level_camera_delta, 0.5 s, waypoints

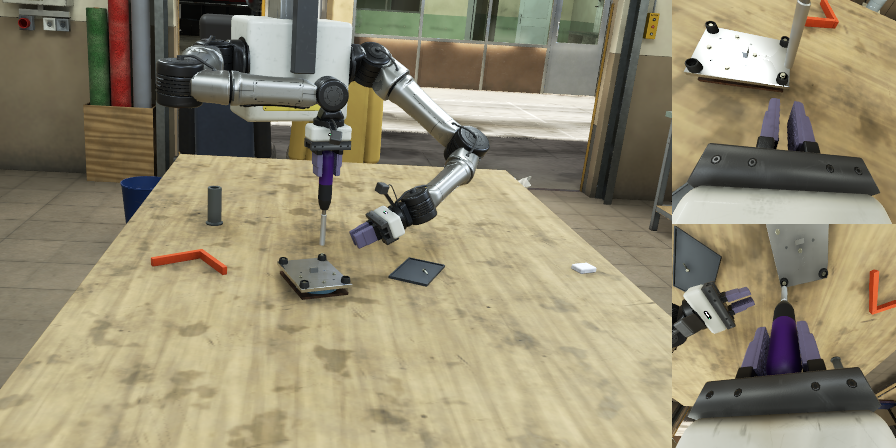R 1 384 1592, 1 100 0, -94 1 -35, 32. L 88 557 1626, -85 42 -32, -35 0 94, 14. Base. Camera 633, 2 31 95, 100 -6 0

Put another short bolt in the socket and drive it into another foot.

R500503499501500500468 L500500500500500500499 B500500500
